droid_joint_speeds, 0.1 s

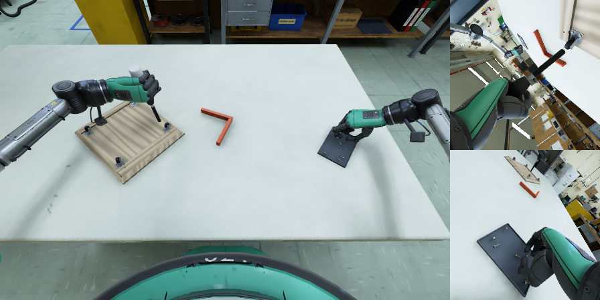R joints 40 43 -18 47 88 -82 -94, 509 -411 21, 3 8 -100, 33 94 8, 3, tips 18 34 106, 18 60 108, 7 44 74, -10 40 66, -22 39 60. L joints 36 51 -38 79 -38 48 -4, 612 212 190, 91 -41 -8, 42 90 13, 0, tips 35 -64 102, 20 -38 67, 5 -36 68, -9 -33 63, -22 -31 61. Torso joints 281. Base. Head 0 52. Camera 112 0 562, 54 0 -84, 0 -100 0

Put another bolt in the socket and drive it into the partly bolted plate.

[0.13, -0.10, -0.06, -0.30, -0.03, -0.07, -0.29, 0.97, 0.000, 0.000, 0.000, 0.000, 0.000, 0.000, 0.000, 0.000, 0.000, 0.000, 0.000, 0.000, 0.000, 0.000, 0.000, 0.00, 0.00, 0.00, -0.01, 0.00, 0.00, 0.00, 1.00, 0.000, 0.000, 0.000, 0.000, 0.000, 0.000, 0.000, 0.000, 0.000, 0.000, 0.000, 0.000, 0.000, 0.000, 0.000, 0.000, 0.000, 0.000, 0.00, 0.00, 0.00]
